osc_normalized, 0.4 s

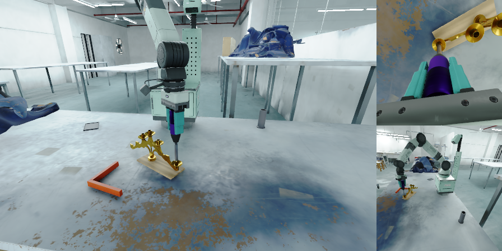R 494 105 179, 1 1 -100, -74 -67 -1, 36. Camera 1032 231 401, -92 -14 -36, -15 99 0

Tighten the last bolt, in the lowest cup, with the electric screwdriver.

[0.000, 0.000, -0.007, 0.000, 0.000, 0.000, 0.45]
